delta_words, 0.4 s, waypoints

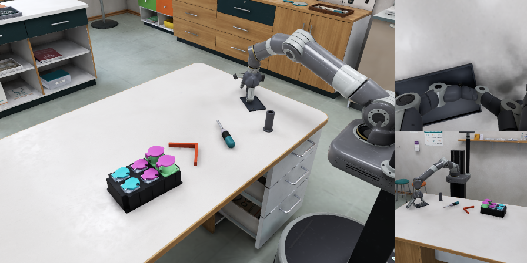R 289 909 1628, -5 100 8, 4 -8 100, 0, tips 0 -11 157, 30 118 163, 0 6 159, -30 111 168. Base. Camera 915, 1 57 82, 100 -1 0

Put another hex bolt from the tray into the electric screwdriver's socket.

R left 1 up 12 near 1 tipaway 0 open 1t500502499i500496503m500496498r500503498 B500500500
